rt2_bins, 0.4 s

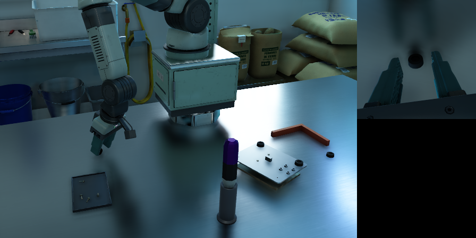R 171 -377 794, -31 -25 -91, 64 -77 0, 42. Camera 1160 -483 1364, -84 30 -44, 34 94 -1

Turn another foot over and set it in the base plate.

0 128 128 124 128 128 113 141
